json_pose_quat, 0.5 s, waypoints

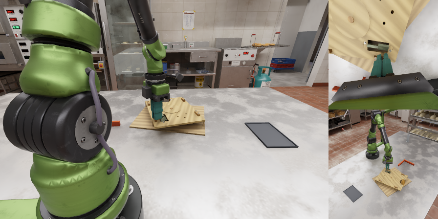R 320 -108 59, 0 0 -100, -85 -53 0, 6. Camera -174 -122 314, 90 -2 -43, -3 -100 -1
{"arm": {"position": [0.320, -0.108, 0.059], "rotation": [0.000, -0.876, 0.483, -0.002], "gripper": 0.006}}

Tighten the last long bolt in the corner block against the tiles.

{"arm": {"position": [0.316, -0.109, 0.059], "rotation": [-0.001, -0.655, 0.755, -0.001]}}
